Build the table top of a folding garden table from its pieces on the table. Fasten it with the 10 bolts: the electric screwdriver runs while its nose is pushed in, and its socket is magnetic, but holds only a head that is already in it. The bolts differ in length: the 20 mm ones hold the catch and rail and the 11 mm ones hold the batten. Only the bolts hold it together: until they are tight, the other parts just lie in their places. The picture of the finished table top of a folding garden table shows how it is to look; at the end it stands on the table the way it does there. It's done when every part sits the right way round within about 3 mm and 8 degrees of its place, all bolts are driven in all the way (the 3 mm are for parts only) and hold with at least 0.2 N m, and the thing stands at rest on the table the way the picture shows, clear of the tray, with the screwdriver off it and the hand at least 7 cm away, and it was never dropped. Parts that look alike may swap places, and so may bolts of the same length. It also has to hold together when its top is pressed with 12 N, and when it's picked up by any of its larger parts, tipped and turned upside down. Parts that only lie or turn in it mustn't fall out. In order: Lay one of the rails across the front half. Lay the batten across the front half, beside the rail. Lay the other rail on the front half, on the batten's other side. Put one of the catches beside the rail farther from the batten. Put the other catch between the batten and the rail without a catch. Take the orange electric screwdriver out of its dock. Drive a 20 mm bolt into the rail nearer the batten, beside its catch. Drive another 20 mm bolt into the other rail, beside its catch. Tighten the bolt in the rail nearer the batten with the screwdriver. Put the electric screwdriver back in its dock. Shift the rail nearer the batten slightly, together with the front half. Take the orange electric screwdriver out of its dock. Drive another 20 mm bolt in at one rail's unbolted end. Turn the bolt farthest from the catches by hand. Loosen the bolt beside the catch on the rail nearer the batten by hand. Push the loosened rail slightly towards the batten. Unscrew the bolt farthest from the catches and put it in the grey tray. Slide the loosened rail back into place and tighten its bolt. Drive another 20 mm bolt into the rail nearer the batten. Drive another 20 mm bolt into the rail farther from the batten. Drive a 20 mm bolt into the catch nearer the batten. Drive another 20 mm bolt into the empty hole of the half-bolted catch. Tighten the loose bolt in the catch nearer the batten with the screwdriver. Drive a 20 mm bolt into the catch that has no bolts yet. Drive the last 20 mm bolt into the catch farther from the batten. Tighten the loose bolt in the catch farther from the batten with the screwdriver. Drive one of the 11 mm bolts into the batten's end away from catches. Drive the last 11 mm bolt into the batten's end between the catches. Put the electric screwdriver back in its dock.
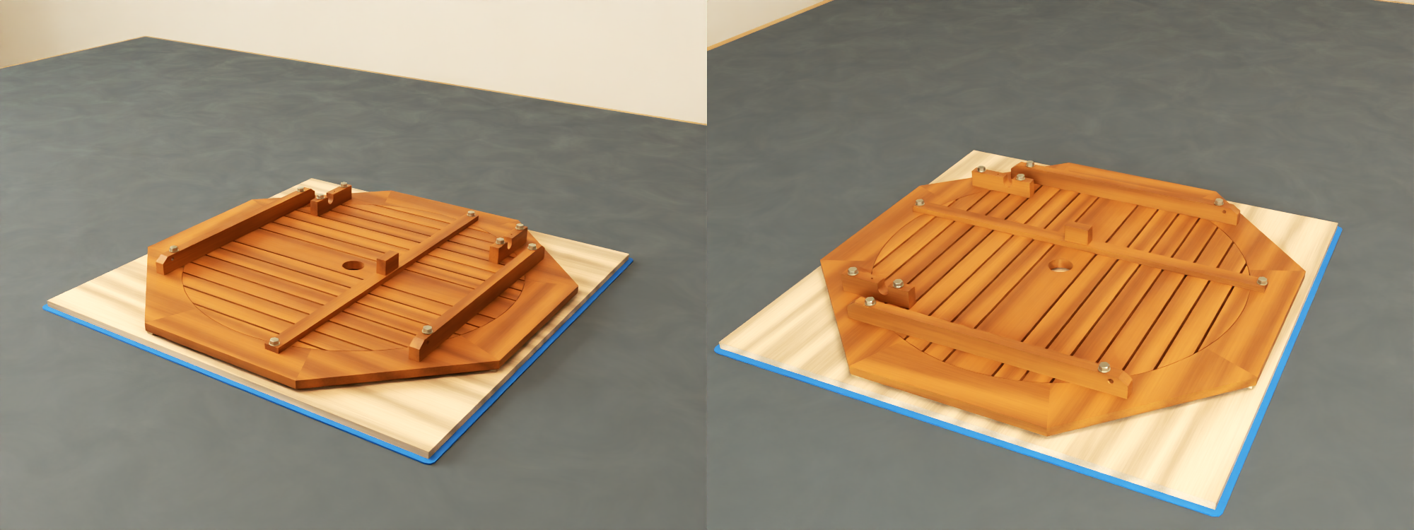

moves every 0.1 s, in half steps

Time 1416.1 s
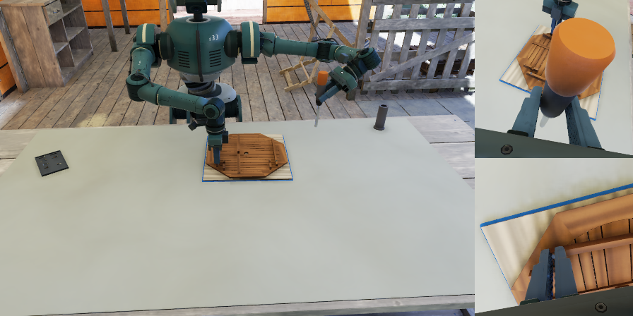C535 R479696530499600500505500600005e410632558 L572641551422561484479498598029e593625632

R500500500498536500500
R498500500498532500500
R498500500500518500500
hold
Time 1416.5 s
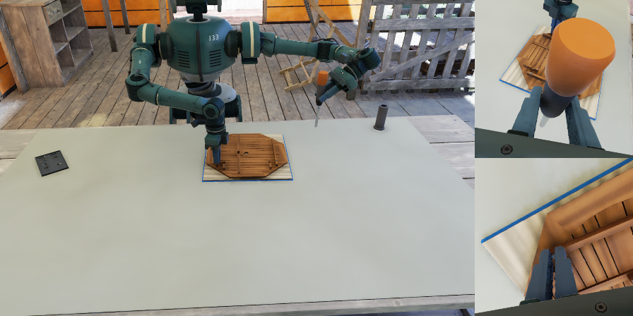C535 R479696530500600500526500597005e410632558 L572641551422561484479498598029e593625632

hold
hold
hold
hold
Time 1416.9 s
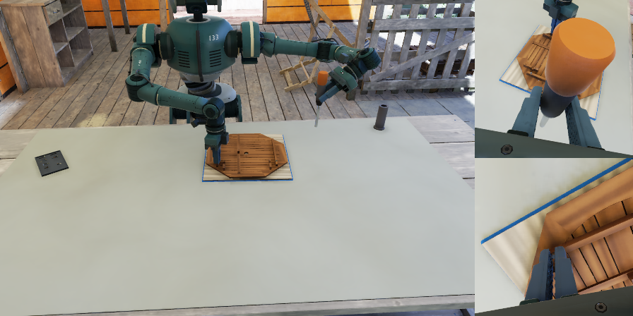C535 R479696530500600500526500596005e410632558 L572641551422561484479498598029e593625632

hold
hold
hold
hold
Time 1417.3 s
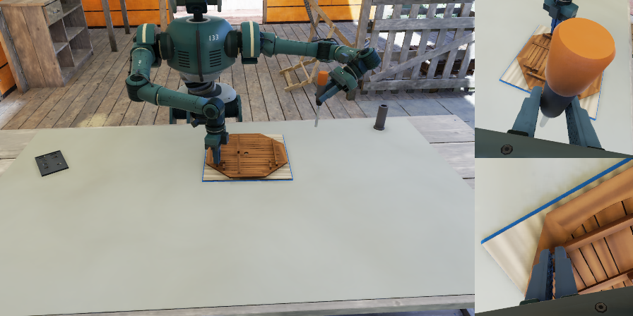C535 R479696530500600500526500596005e410632558 L572641551422561484479498598029e593625632

hold
hold
hold
hold
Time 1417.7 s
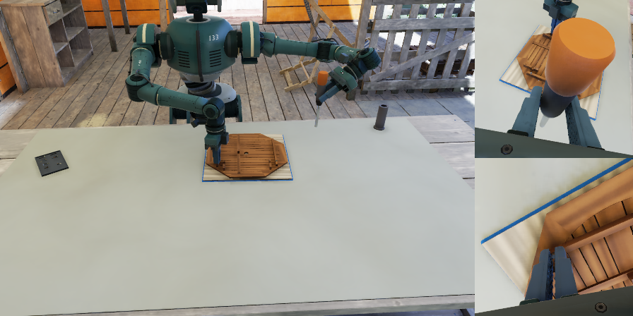C535 R479696530500600500526500596005e410632558 L572641551422561484479498598029e593625632

hold
hold
hold
hold
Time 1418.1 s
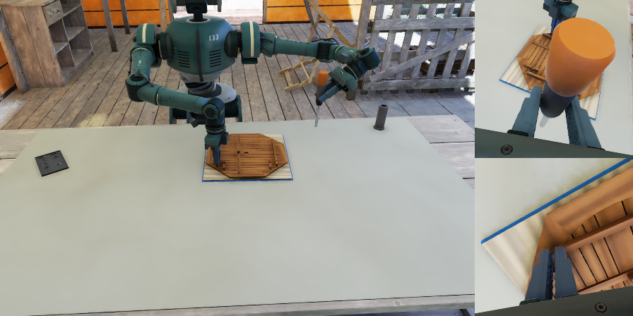C535 R479696530500600500526500596005e410632558 L572641551422561484479498598029e593625632

hold
hold
hold
hold
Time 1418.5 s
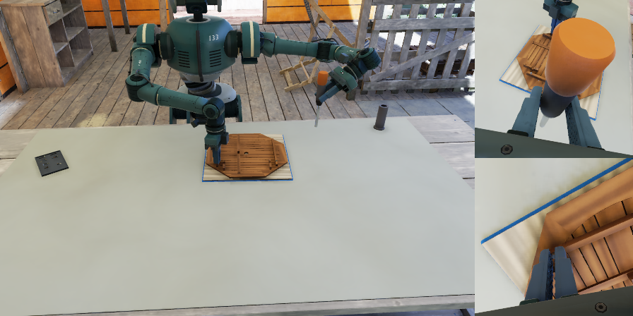C535 R479696530500600500526500596005e410632558 L572641551422561484479498598029e593625632

hold
hold
hold
hold
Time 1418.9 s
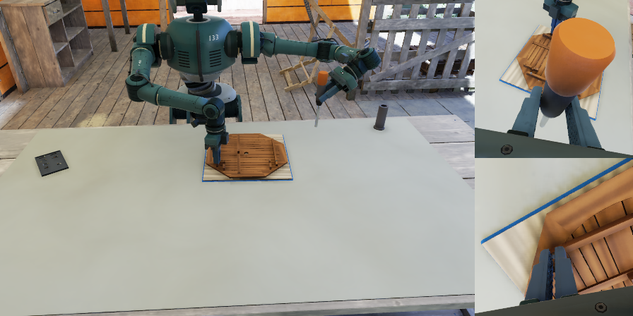C535 R479696530500600500526500596005e410632558 L572641551422561484479498598029e593625632

hold
hold
hold
hold
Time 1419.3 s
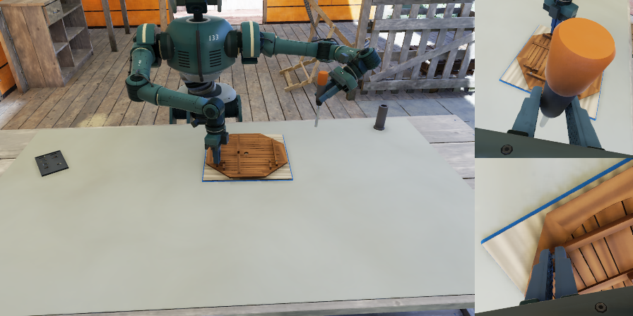C535 R479696530500600500526500596005e410632558 L572641551422561484479498598029e593625632

hold
hold
R500500500500490500500
R500500500500450500500
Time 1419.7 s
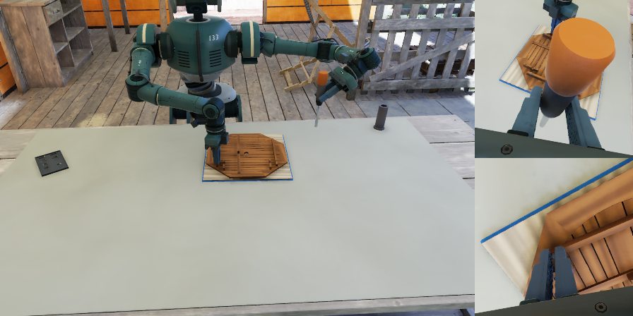C535 R479696530500600500524500597005e410632558 L572641551422561484479498598029e593625632

R500500500500410502500
R500500500500392500500
R500500500500390500500
R500500500500388500500
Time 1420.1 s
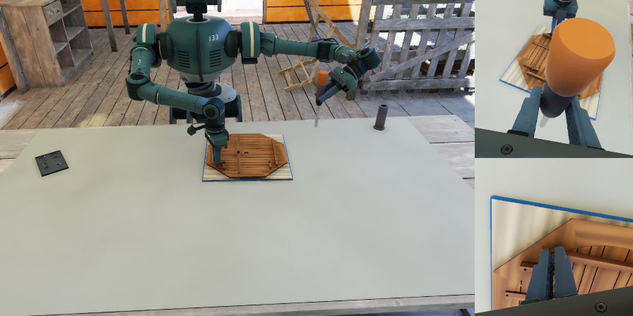C535 R478696530499600500452500587004e410631558 L572641551422561484479498598029e593625632

R500500500500388500500
R500500502500390500500
R500500502500390500500
R500500502500388500500
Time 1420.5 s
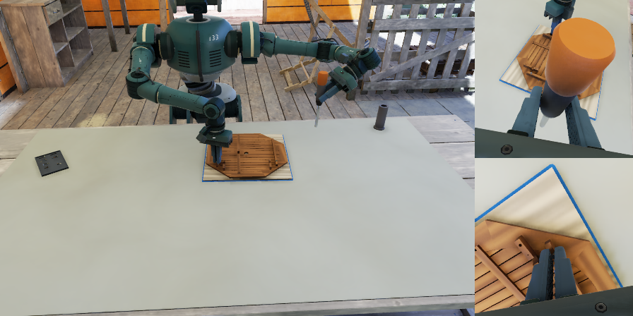C535 R478696529500600499403500523004e410629557 L572641551422561484479498598029e593625632

R498500502500388500500
R498500502502388502500
R498500502502400502500
R498500502500440502500
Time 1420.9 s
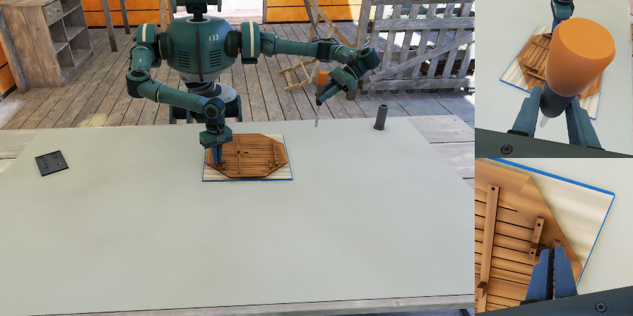C535 R479696529500600499416500445004e410629557 L572641551422561484479498598029e593625632

hold
hold
hold
hold
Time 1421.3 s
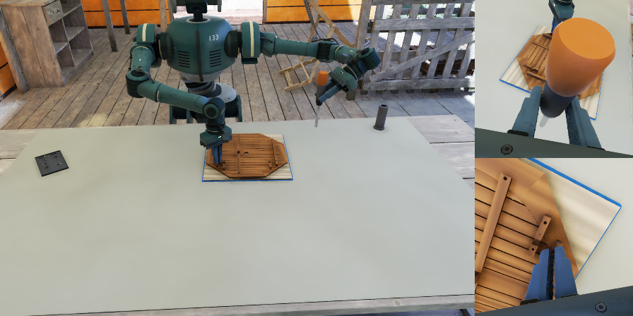C535 R479696529500600499422500438004e410628557 L572641551422561484479498598029e593625632

hold
hold
hold
hold
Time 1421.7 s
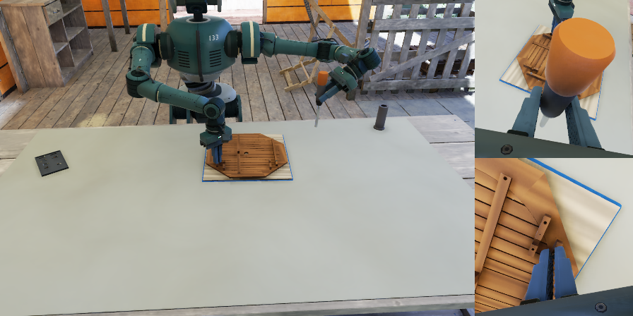C535 R479696529500600499422500438004e410628557 L572641551422561484479498598029e593625632

hold
hold
R498500502502500500514
R498500502502500500507
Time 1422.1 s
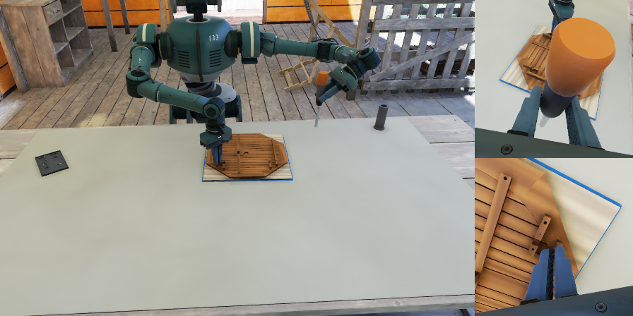C535 R479696529501600499422500437006e410628557 L572641551422561484479498598029e593625632

hold
hold
R500500500500514500500
R500500500500556500500
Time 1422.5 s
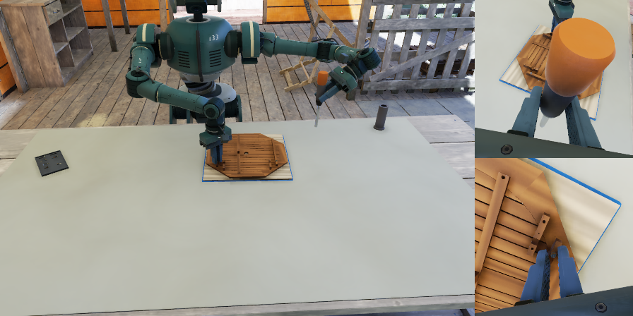C535 R479696529500600500420500441011e410629557 L572641551422561484479498598029e593625632

R500500500500594500500
R500500500500610500500
R500500500500612500500
R500500500500612500500
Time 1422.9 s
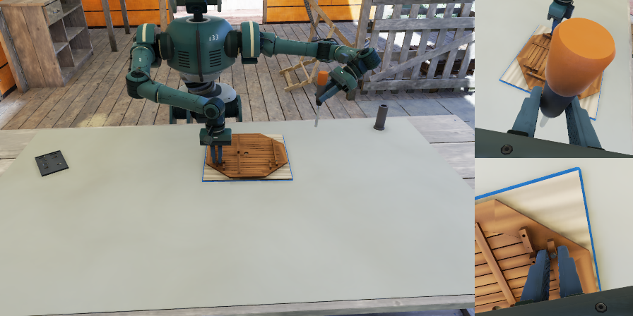C535 R478696529500600499401500513011e410629557 L572641551422561484479498598029e593625632

R500500500500610500500
R500500500500610500500
R500500500500612500500
R500498500500612500500
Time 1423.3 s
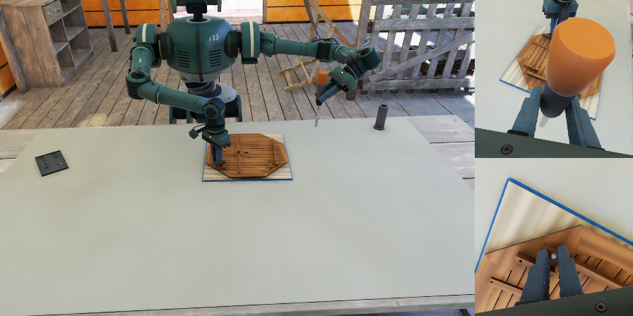C535 R478696530499600499443500582011e410630558 L572641551422561484479498598029e593625632

R500498500500610500500
R500500500500610500500
R500500500500612500500
R500500500500612500500
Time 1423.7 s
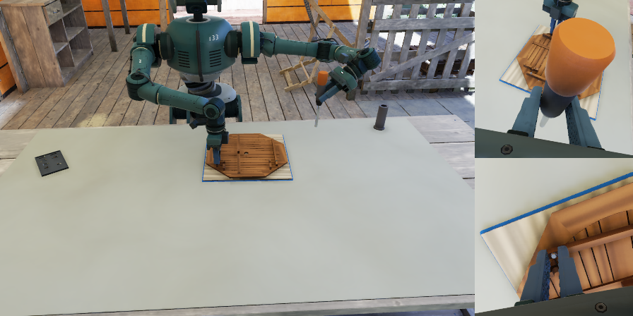C535 R479696530499600500523500597011e410631558 L572641551422561484479498598029e593625632

R500500500500610500500
R498500500500610500500
R498500502500612500500e498514502
R500500502500612500500
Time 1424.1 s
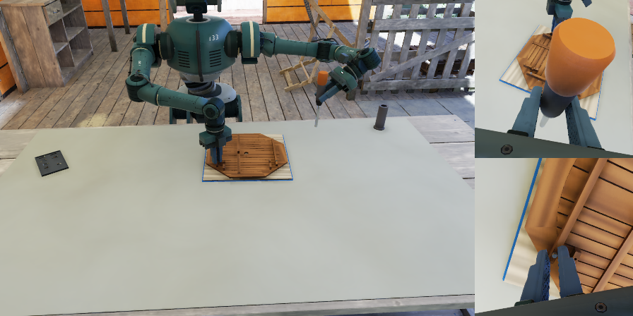C535 R479696530500600501588500548011e410633558 L572641551422561484479498598029e593625632

R500500500500610500500
R500500500500610500500
R500500500500612500500
R500500500500612500500
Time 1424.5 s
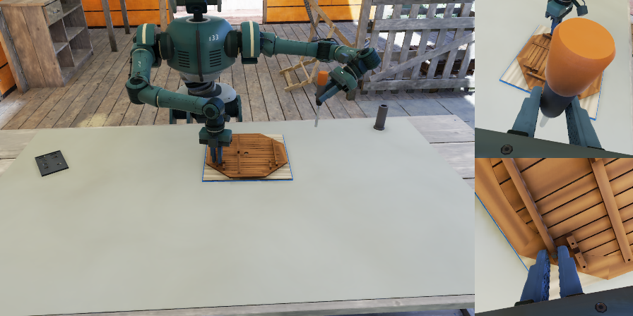C535 R480696530500600501594500467011e410635559 L572641551422561484479498598029e593625632

R500500498500612500500
R500500500500610500500
R500500502500596500500
R498498500500556500500
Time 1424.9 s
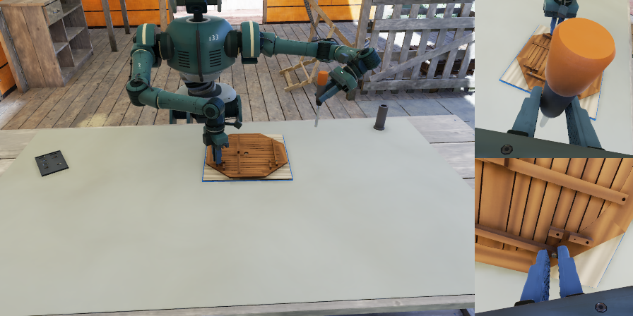C535 R480696529501600500542500409011e410637559 L572641551422561484479498598029e593625632

R498498500500518500488
R500500500
hold
hold
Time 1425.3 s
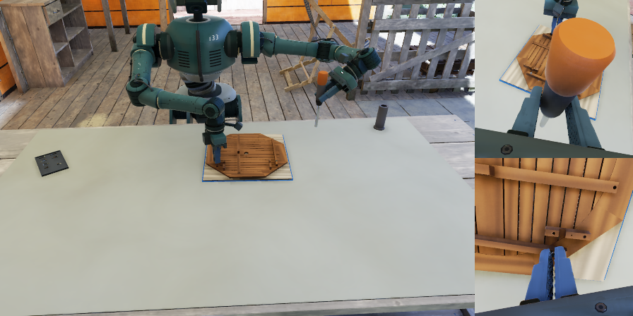C535 R480695529501600500535499406004e410637559 L572641551422561484479498598029e593625632

R500500500500486500500
R500502500500444500500
R500502500500406500500
R500502500500392500500
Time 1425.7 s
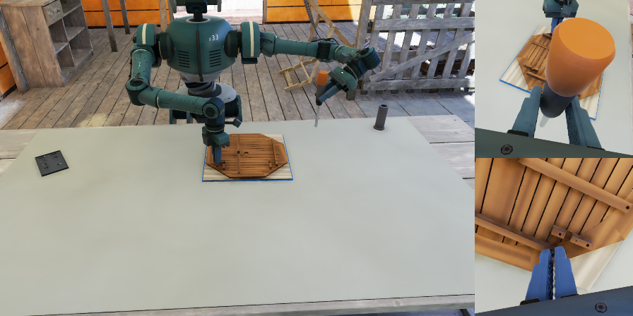C535 R480695529501600500568500426004e410636559 L572641551422561484479498598029e593625632

R500502500500390500500
R500502502500390500500
R500502502500388500500
R500502502500388500500
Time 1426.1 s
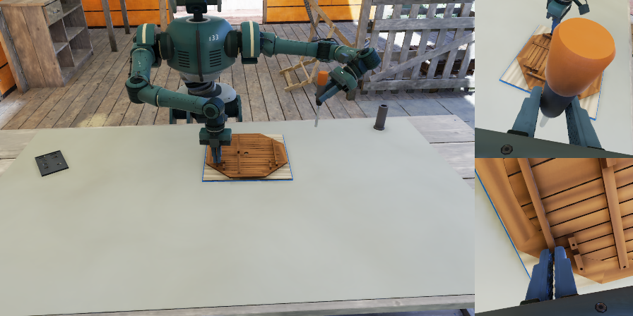C535 R480695530500600500600500501004e410634558 L572641551422561484479498598029e593625632

R500502502500390502500
R500502502500390502500
R500502502502388500500
R498502502502388500500
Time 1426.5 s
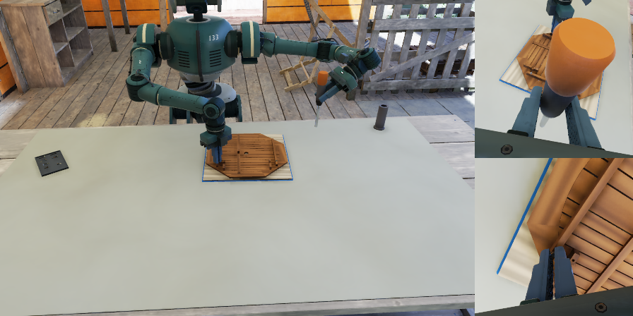C535 R480695530500600500567500575004e410632558 L572641551422561484479498598029e593625632

R498502502500388500500
R498502502500388500500
R496502502500390502500
R496502500500390502500
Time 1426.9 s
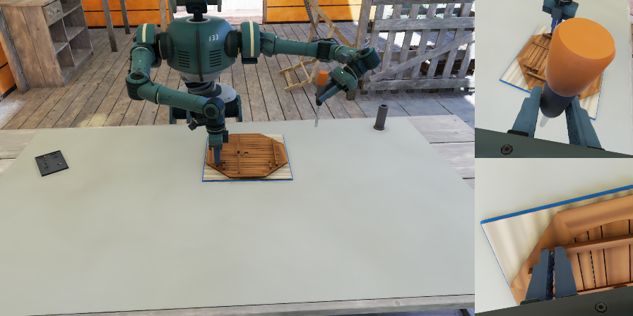C535 R479695530500600500489500599004e410631558 L572641551422561484479498598029e593625632

R496502500500388502500
R496502500500388502500
R496502500500390502500
R498502500500390502500
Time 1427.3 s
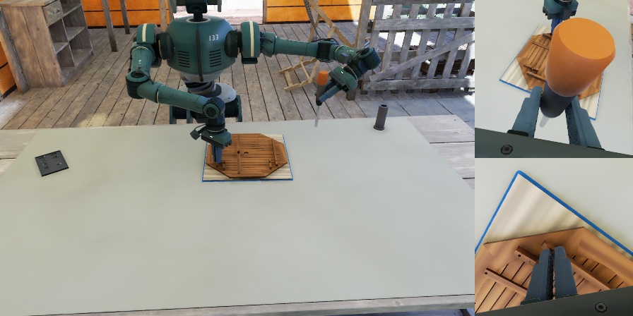C535 R479695530500600499419500559004e410629557 L572641551422561484479498598029e593625632

R498502498500388502500
R498502498500388500500
R498502498500390500500
R498502498500390500500
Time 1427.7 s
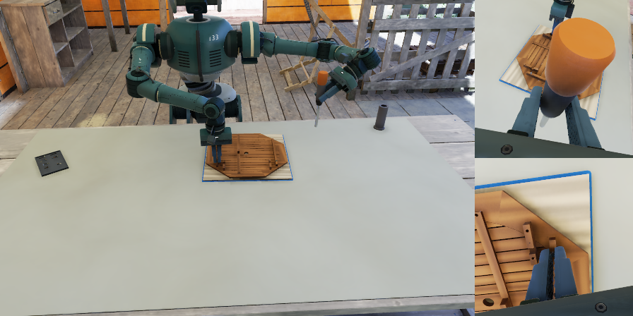C535 R479695529500600500402500479004e410628557 L572641551422561484479498598029e593625632

R500502498498402500500
R500502498498444500500
hold
R500502498500498500500
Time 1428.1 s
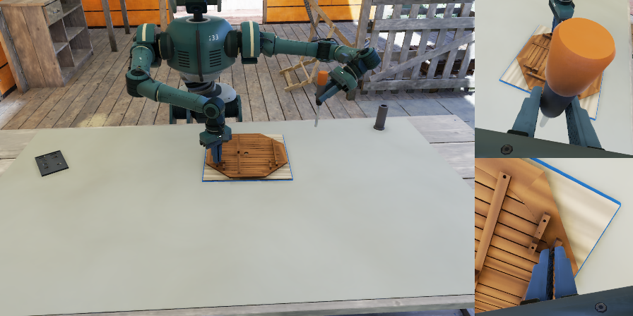C535 R479695529500600500422500438004e410628557 L572641551422561484479498598029e593625632

hold
hold
hold
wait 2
R500502498498500500514
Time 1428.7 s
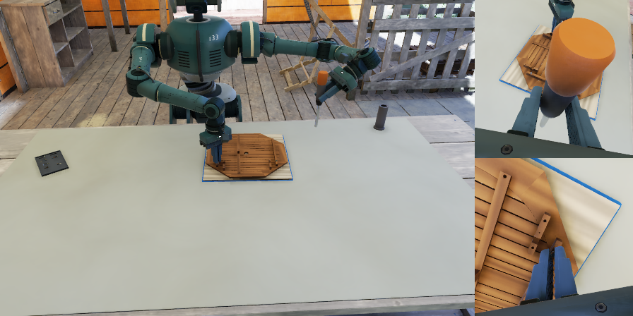C535 R479695529500600500422500437004e410628557 L572641551422561484479498598029e593625632

R500502498498500500507
R500500500500502500500
hold
R500498500500526500500
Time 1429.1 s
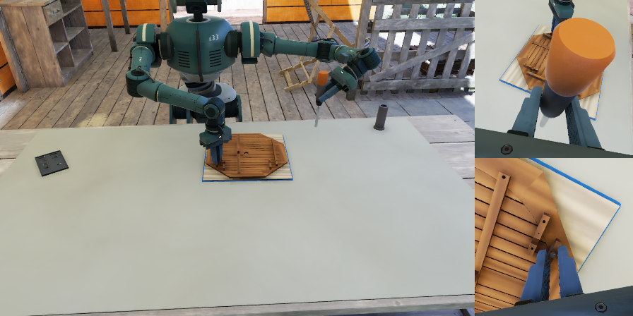C535 R479696529500600500422500438011e410628557 L572641551422561484479498598029e593625632

R500500500500570500500
R500500500500600500500
R500500500500610500500
R500500500500610500500
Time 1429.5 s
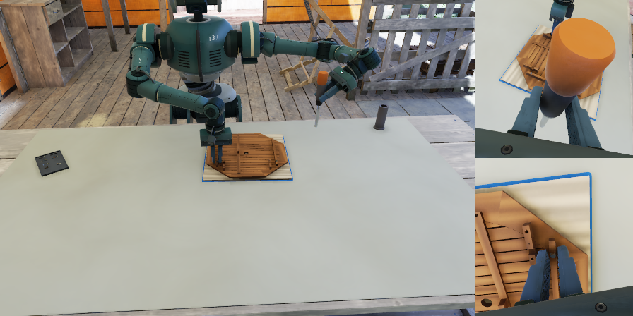C535 R478696529500600500400500498011e410628557 L572641551422561484479498598029e593625632

R500500500500610500500
R500500500500612500500
R500500500500612500500
R500500500500612500500e498512502
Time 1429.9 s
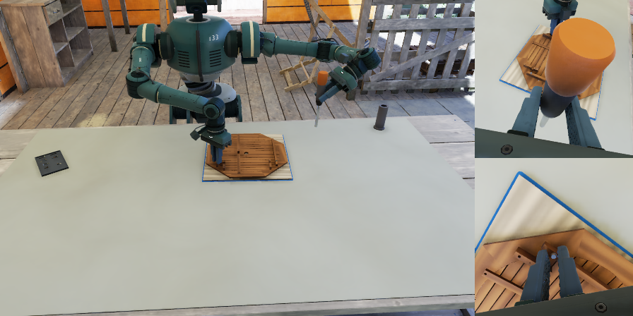C535 R478696530499600500432500573011e410629558 L572641551422561484479498598029e593625632

R500500500500612500500
R500502500500610500500
R500500500500610500500
R500498500500612500500
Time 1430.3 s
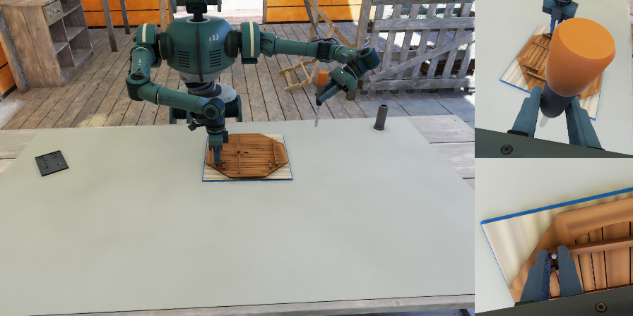C535 R479696530499600500508500600011e410631558 L572641551422561484479498598029e593625632

R500498500500612500500
R500500502500610500500
R500500502500610500500
R500500500500612500500
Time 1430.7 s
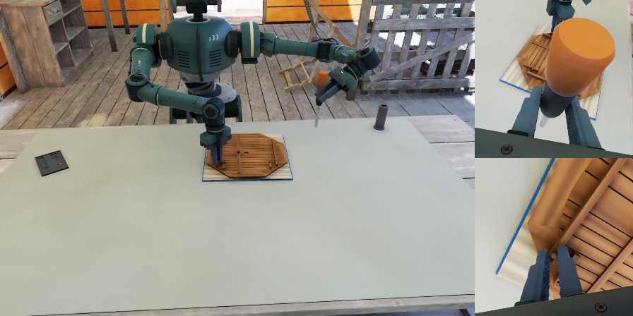C535 R480696530500600501580500560011e410633558 L572641551422561484479498598029e593625632

R498500498500612500500
R498500500500610500500
R500500500500610500500
R500500500500612500500
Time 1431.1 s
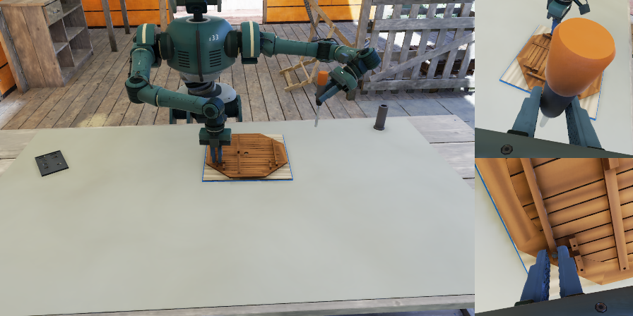C535 R480696530500600500598500481011e409634558 L572641551422561484479498598029e593625632

R500500500500612500500
R500500500500610500500
R502500500500610500500
R502500500502586500500
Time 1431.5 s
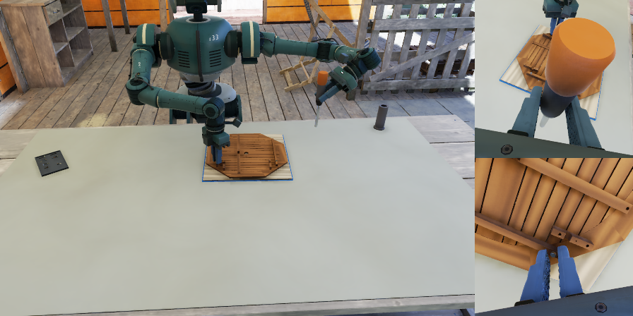C535 R480695529501600500552499415011e410636559 L572641551422561484479498598029e593625632

R500500502502542500500
R498500500500512500488
hold
R500500500
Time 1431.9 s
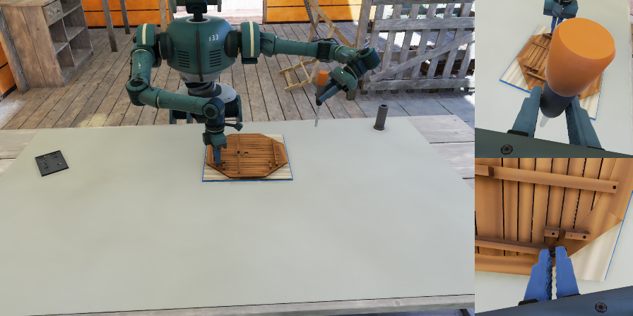C535 R480696529501600500534500406005e410637559 L572641551422561484479498598029e593625632

hold
R500500500500474500500
R500500500500430500500
R500500500500400500500
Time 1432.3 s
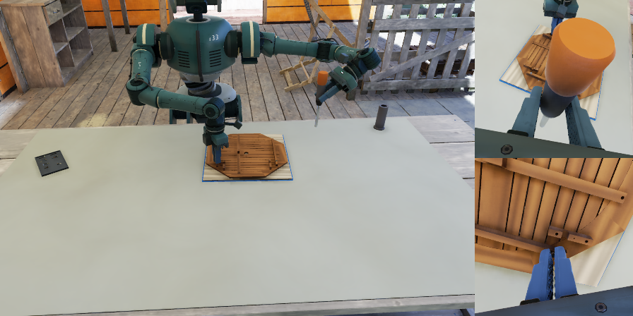C535 R480696529500600500556500417004e410636559 L572641551422561484479498598029e593625632

R500498500500390500500
R500500502500388500500
R500500502500388500500
R500500502500388500500
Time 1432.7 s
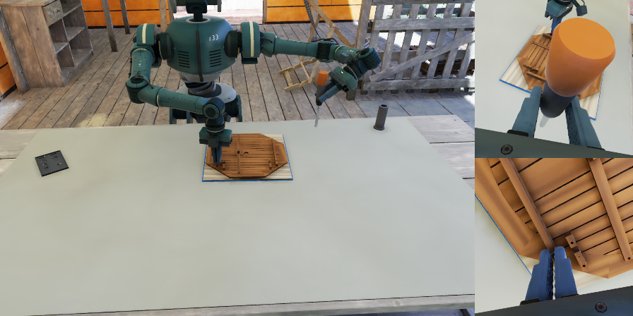C535 R480696530500600500599500486004e410634558 L572641551422561484479498598029e593625632

R500500502500390500500
R498500502500390500500
R498500502500388500500
R498500502500388500500
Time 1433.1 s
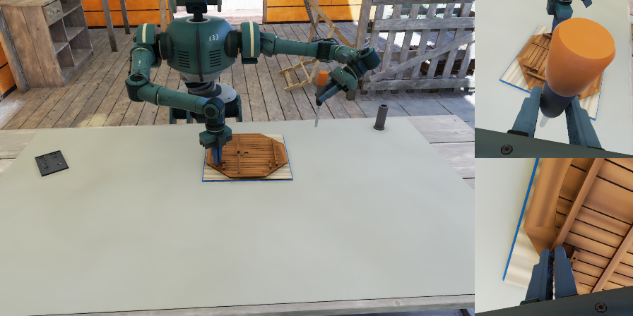C535 R480696530500600500577500564004e410632558 L572641551422561484479498598029e593625632

R498500502502390502500
R498500502502390502500
R498500502500388500500
R498500502500388500500
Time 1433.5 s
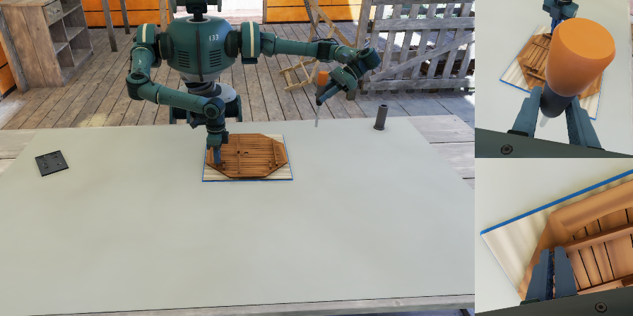C535 R479696530500600500504500600004e410631558 L572641551422561484479498598029e593625632

R498500500500388500500
R498500500500390502500
R498500500500390502500
R498500498500388502500
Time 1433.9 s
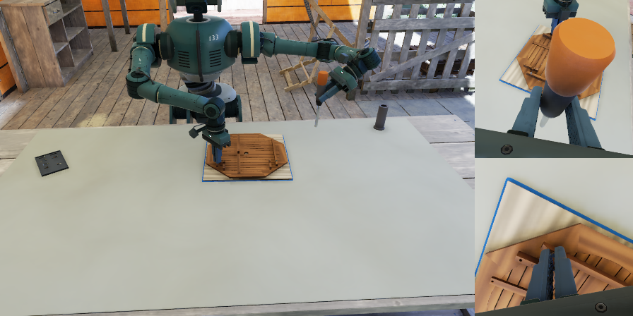C535 R479696530500600499428500570004e410629557 L572641551422561484479498598029e593625632

R498500498500388500500
R498500498500390500500
R498500498500390500500
R498500500500388502500
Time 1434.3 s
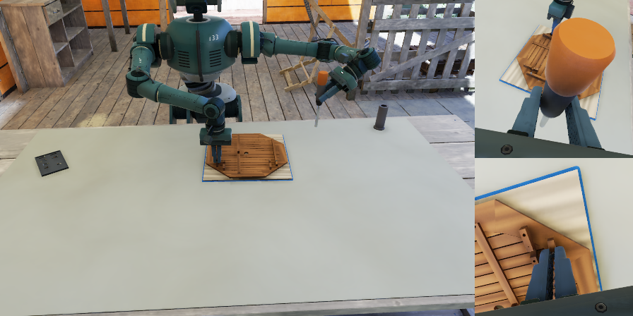C535 R479696529500600500400500493004e410628557 L572641551422561484479498598029e593625632

R498500500498388500500
R498500500498414500500
R500500500500458500500
hold
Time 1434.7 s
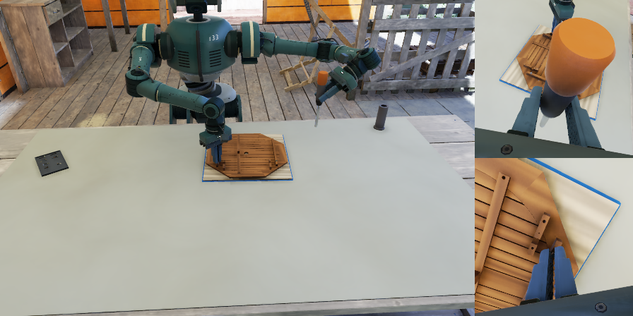C535 R479695529501600499422500438004e410628557 L572641551422561484479498598029e593625632

hold
hold
hold
hold
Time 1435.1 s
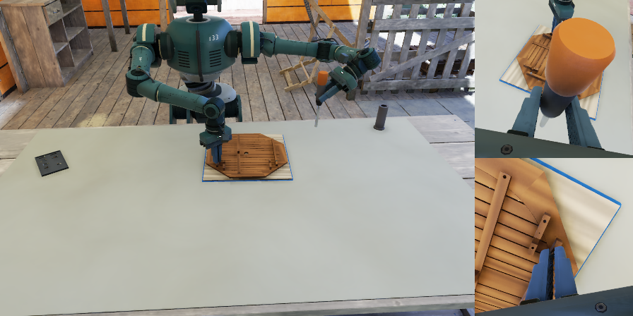C535 R479695529500600500422500438004e410628557 L572641551422561484479498598029e593625632

hold
R500500500500500500514
R500500500500500500507
hold
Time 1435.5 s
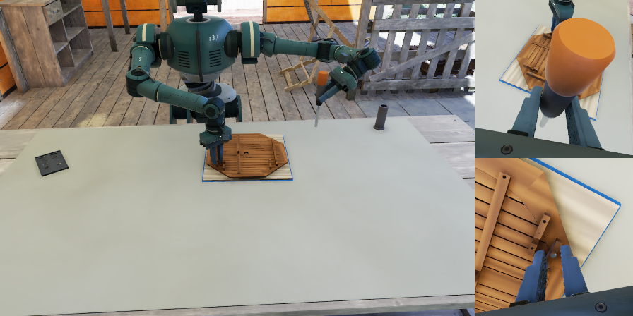C535 R479696529500600500422500438013e410628557 L572641551422561484479498598029e593625632

hold
R500500500500506500500
R500500500500542500500
R498500500500584500500
